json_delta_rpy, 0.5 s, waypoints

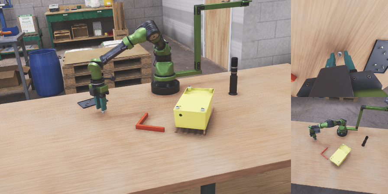R 180 -391 32, -1 0 -100, -81 -59 1, 30. Camera 1510 -410 604, -91 17 -38, 21 97 -7

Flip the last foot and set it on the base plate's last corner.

{"arm": {"position": {"x": 0.3, "y": 0.2, "z": -15.8}, "rotation": {"roll": -0.3, "pitch": -0.2, "yaw": 0.0}, "grip": 0.28}}
